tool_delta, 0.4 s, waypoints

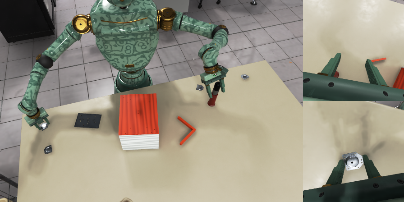R -673 1207 685, 0 100 0, 76 0 66, 46. L 314 926 705, 30 85 -44, -91 11 -40, 62. Base. Camera 1219, -1 82 58, 100 2 0

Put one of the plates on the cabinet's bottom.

R501500482500500499490 L500501500 B500500500
